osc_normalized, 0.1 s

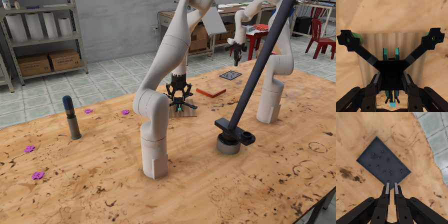R 564 -636 849, 0 0 -100, 83 -55 0, 8. L 394 -16 824, 0 0 -100, -53 -85 0, 45. Camera -542 664 1433, 72 -47 -52, -55 -84 0

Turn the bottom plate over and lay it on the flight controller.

[0.000, 0.000, 0.000, 0.000, 0.000, 0.000, 0.79, 0.001, 0.002, -0.005, 0.000, 0.000, 0.000, 0.17]
